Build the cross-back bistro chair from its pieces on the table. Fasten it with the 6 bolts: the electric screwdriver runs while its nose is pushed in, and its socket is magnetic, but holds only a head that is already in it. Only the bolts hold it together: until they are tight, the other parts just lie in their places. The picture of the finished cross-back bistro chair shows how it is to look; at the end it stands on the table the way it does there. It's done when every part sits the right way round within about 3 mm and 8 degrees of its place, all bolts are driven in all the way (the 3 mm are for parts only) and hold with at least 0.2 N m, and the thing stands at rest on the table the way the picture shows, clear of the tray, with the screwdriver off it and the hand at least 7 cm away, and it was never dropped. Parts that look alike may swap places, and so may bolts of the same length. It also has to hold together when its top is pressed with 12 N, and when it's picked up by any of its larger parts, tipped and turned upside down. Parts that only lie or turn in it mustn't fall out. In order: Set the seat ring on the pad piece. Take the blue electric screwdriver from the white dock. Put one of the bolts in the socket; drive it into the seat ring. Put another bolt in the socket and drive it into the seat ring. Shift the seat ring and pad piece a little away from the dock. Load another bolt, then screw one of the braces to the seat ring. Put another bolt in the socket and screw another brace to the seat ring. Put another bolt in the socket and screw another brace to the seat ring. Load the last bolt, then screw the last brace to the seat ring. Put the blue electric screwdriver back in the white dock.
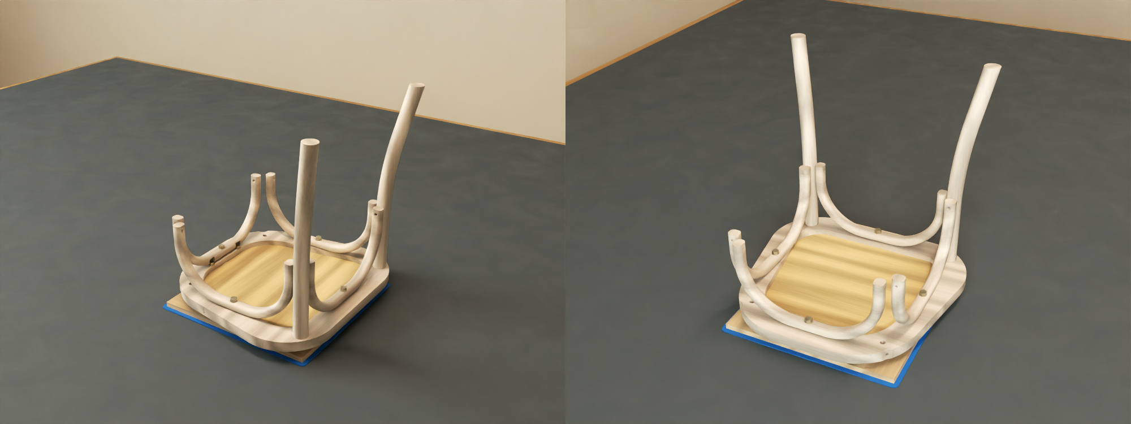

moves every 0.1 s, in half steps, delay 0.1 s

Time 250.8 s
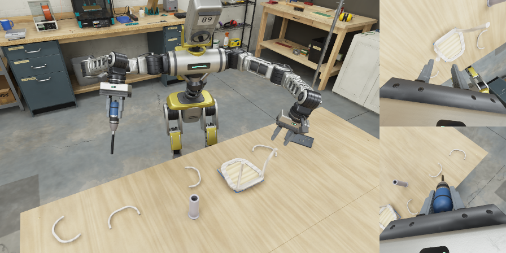C537 R429638450493584447401500513035e386622525 L594662445475596508408473528043e607620512

hold
hold
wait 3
L501504502
L503512508
L506524511
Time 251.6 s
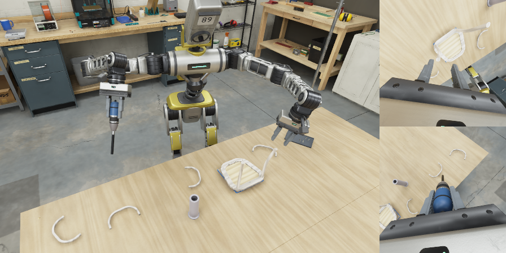C537 R429638450493585447401500512035e386622525 L594663446475596508408473528043e607621512

L507538512
L504544511
L500532506
L496518501
hold
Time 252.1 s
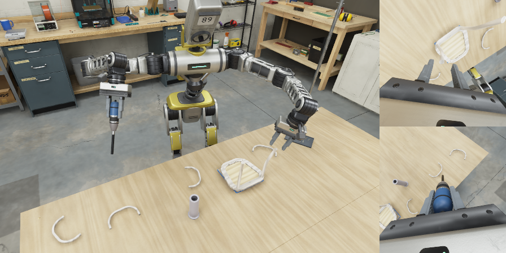C537 R429638450493585447401500512035e386622525 L595671448474596508408473528043e611626515

L500502500
hold
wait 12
L500506500
L498514501
L494528502
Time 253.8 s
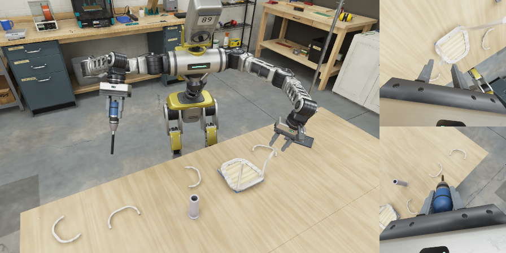C537 R429638450493585447401500512035e386622525 L595673448475596508408473528043e611626515

L493542505498498501491
L491552505
L489554506500500500490
L487550505
L487542505
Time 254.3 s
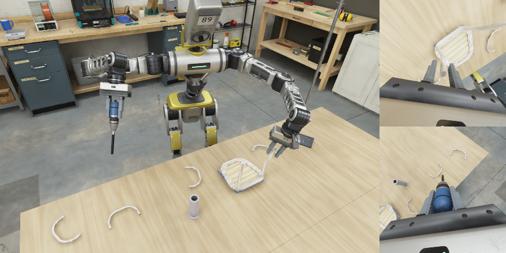C537 R429638450493585447401500512035e386622525 L592685449474596507408473527029e613632517

L492528503
L496516500
hold
L498502501500500500503
L501500502500500500471
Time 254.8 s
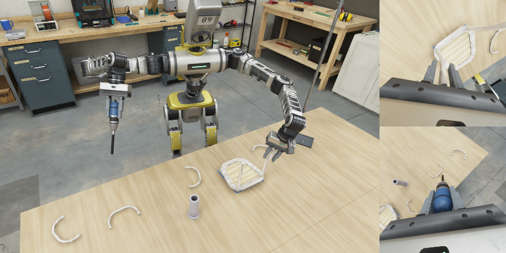C537 R429638450493585447401500512035e386622525 L591690449474596507408473527030e612636517

hold
hold
hold
hold
L498496501e499492498
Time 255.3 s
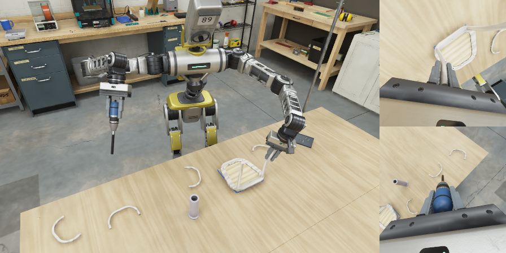C537 R429638450493585447401500512035e386622525 L591691449475597507407474527014e612636517

L498494501
L498490501
L497484499
L497478499
L502478499
